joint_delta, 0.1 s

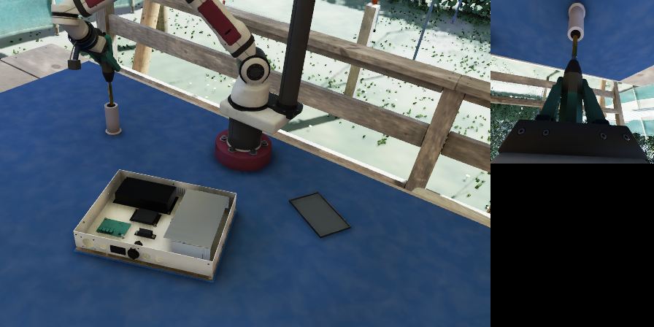R joints 49 36 84 -65 100 99, 149 -381 217, -63 -15 -76, 23 -97 0, 34. Camera 969 546 768, -71 -39 -58, -54 84 9

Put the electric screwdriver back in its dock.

R499522517516457542466
